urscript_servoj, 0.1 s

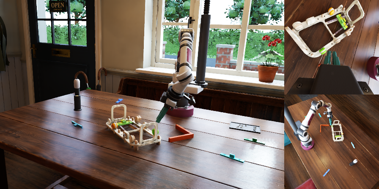R joints -21 50 79 -51 87 75, 415 55 96, -15 -49 -86, -89 -30 33, 6. Camera 1375 488 471, -85 -46 -24, -49 87 3
servoj([-0.3704, 0.8788, 1.3773, -0.8875, 1.5190, 1.3163])
rq_move(236)

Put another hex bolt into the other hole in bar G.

servoj([-0.3032, 0.8804, 1.3571, -0.8583, 1.5196, 1.4011])
rq_move(255)
